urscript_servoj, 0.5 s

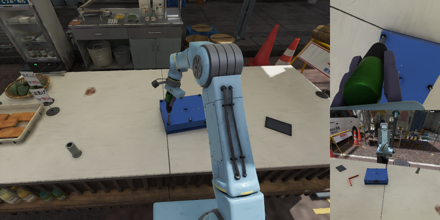R joints -6 42 3 82 -4 78 33, 607 135 259, -20 28 -94, 83 56 -1, 30. Torso joints 566. Base. Camera 21 180 794, 69 -4 -72, -6 -100 0
servoj([-0.1036, 0.7407, 0.0529, 1.4301, -0.0702, 1.3640, 0.5838])
rq_move(147)
set_torso([0.566])
set_base([0.000, 0.000, 0.0000])

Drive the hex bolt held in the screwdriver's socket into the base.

servoj([-0.1054, 0.7260, 0.0512, 1.4048, -0.0936, 1.4172, 0.5792])
rq_move(255)
set_base([0.000, 0.000, -0.0001])
